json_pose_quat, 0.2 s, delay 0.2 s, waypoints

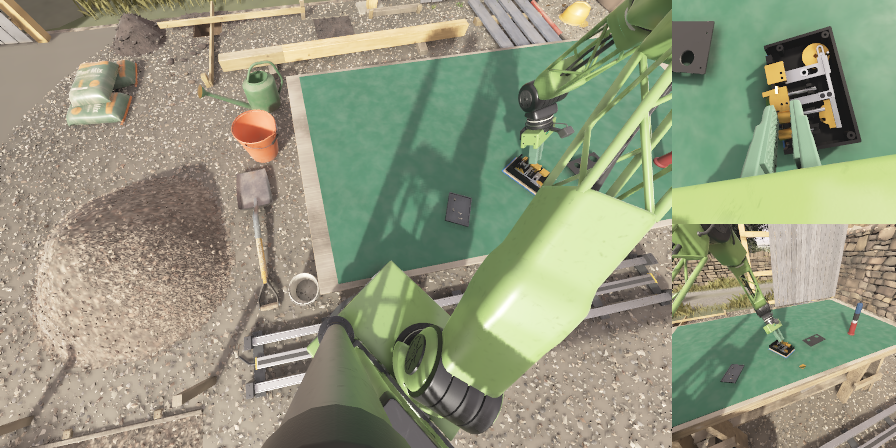R 844 98 39, -2 -61 -79, -100 3 0, 16. Base. Camera -21 235 713, 25 26 -93, 72 -69 0
{"arm": {"position": [0.844, 0.098, 0.039], "rotation": [0.231, 0.657, -0.681, 0.226], "gripper": 0.016}, "base": [0.000, 0.000, 0.000]}

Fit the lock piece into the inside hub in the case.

{"arm": {"position": [0.844, 0.098, 0.034], "rotation": [0.232, 0.654, -0.684, 0.225], "gripper": 0.000}}
